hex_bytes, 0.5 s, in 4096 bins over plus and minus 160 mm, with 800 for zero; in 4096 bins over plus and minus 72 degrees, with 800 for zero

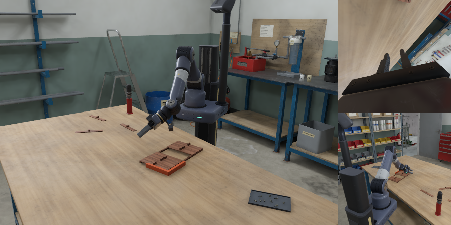R -145 568 1435, -75 56 -35, 3 -50 -87, 31. Base. Camera 660, 0 30 95, 100 0 0

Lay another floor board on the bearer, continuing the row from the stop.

45D54C9CB970750BEAB88800800800
